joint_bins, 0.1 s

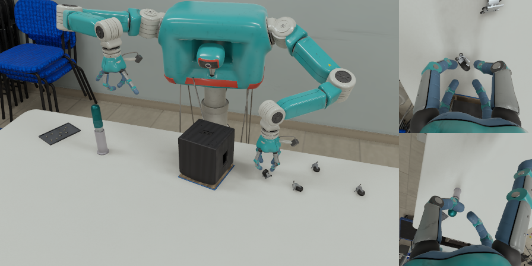R joints 85 77 -66 116 -76 93 -97, 403 -294 1060, 1 0 -100, 91 -42 1, 11, tips 0 -12 111, 97 0 108, 0 13 111, -96 0 108. L joints 51 53 -60 103 -111 86 100, 436 256 820, 0 0 -100, 73 68 0, 44, tips 0 29 123, 28 0 123, 0 -28 123, -28 0 123. Torso joints 448. Base. Camera 1586 237 1693, -82 -16 -55, -19 98 -1

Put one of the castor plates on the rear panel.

128 128 128 128 128 128 128 23 128 128 128 128 128 128 128 128 128 128 128 128 126 126 127 125 126 126 129 89 128 128 128 128 128 128 128 128 128 128 128 128 128 128 128 128
